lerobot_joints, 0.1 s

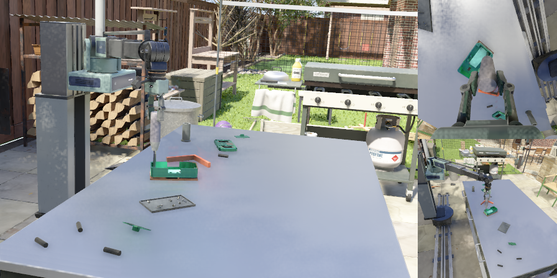R joints 54 93 241 241 0 -93 -116, 598 -765 219, 1 -1 -100, -88 47 -1, 37. Torso joints 675. Base. Camera 1152 -2443 555, -20 95 -23, 97 22 5
{"j1.pos": 54.3, "j2.pos": 92.5, "j3.pos": 240.8, "j4.pos": 241.2, "j5.pos": -0.4, "j6.pos": -92.7, "j7.pos": -115.9, "grip.pos": 39, "t1.pos": 675.1, "forward.pos": 0.0, "left.pos": 0.0, "turn_left.pos": 0.0}

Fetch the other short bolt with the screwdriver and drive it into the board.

{"j1.pos": 54.3, "j2.pos": 92.2, "j3.pos": 241.3, "j4.pos": 241.7, "j5.pos": -0.5, "j6.pos": -92.6, "j7.pos": -116.0, "grip.pos": 0, "t1.pos": 674.9, "forward.pos": 0.0, "left.pos": 0.0, "turn_left.pos": 0.0}
